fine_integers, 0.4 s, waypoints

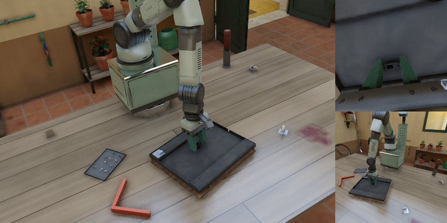R 415 9 53, 8 2 -100, 24 -97 0, 40. Camera 1191 -469 869, -73 35 -58, 48 87 -9
41451,888,5295,-31024,-3694,-1352,3961

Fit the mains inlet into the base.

41081,781,4997,-31070,-3697,-1325,2966
